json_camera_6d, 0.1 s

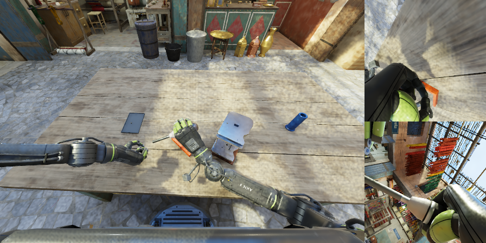R -19 13 540, -31 -59 74, -57 -51 -65, 0, tips 15 40 123, 21 48 124, 5 46 122, -12 47 122, -27 46 107. L -164 102 556, 37 -41 83, -57 -81 -15, 0, tips 17 -39 107, 19 -52 108, 7 -45 63, -10 -43 56, -22 -42 51. Base. Head 0 50. Camera 582, 0 -64 -77
{"right": {"position": [-0.019, 0.013, 0.540], "rotation": [-0.764, 0.620, 0.177, -0.566, -0.513, -0.645], "gripper": 0.000, "thumb": [0.015, 0.040, 0.123], "index": [0.021, 0.048, 0.124], "middle": [0.005, 0.046, 0.122], "ring": [-0.012, 0.047, 0.122], "little": [-0.027, 0.046, 0.107]}, "left": {"position": [-0.164, 0.102, 0.556], "rotation": [-0.734, 0.421, 0.534, -0.570, -0.809, -0.145], "gripper": 0.000, "thumb": [0.017, -0.039, 0.107], "index": [0.019, -0.052, 0.108], "middle": [0.007, -0.045, 0.063], "ring": [-0.010, -0.043, 0.056], "little": [-0.022, -0.042, 0.051]}, "base": [0.000, 0.000, 0.000], "head": [0.001, 0.872]}

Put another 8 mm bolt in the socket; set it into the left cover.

{"right": {"position": [-0.019, 0.013, 0.540], "rotation": [-0.763, 0.622, 0.175, -0.567, -0.515, -0.643], "gripper": 0.000, "thumb": [0.019, 0.064, 0.113], "index": [0.019, 0.028, 0.114], "middle": [0.005, 0.045, 0.121], "ring": [-0.012, 0.047, 0.122], "little": [-0.028, 0.045, 0.107]}, "left": {"position": [-0.159, 0.104, 0.551], "rotation": [-0.752, 0.351, 0.558, -0.510, -0.846, -0.156], "gripper": 0.000, "thumb": [0.017, -0.043, 0.105], "index": [0.020, -0.046, 0.104], "middle": [0.007, -0.044, 0.064], "ring": [-0.010, -0.043, 0.056], "little": [-0.022, -0.042, 0.051]}, "base": [0.000, 0.000, 0.000], "head": [0.001, 0.872]}
